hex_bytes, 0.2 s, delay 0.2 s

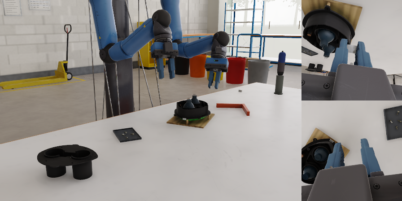R 58 183 1074, 7 92 -39, -94 -6 -33, 32. L 273 259 1241, -22 87 -45, 91 1 -42, 17. Base. Camera 389, 0 25 97, 100 1 0

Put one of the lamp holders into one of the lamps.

800800800800800800A7C67B70D95B7F263A815FFD800800800
